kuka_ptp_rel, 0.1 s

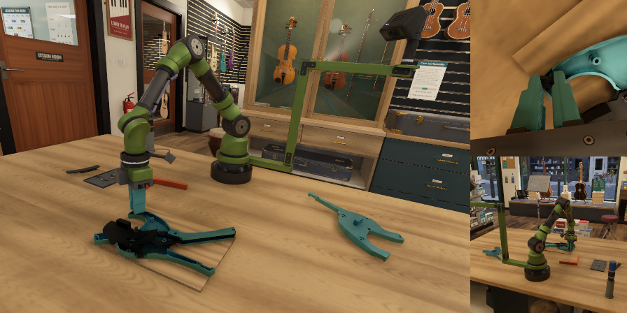R joints 37 36 29 105 -37 53 16, 409 -107 33, 1 0 -100, 44 90 1, 14. Camera 854 318 388, -89 -32 -31, -37 93 9

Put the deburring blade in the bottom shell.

GRIP(29.4)
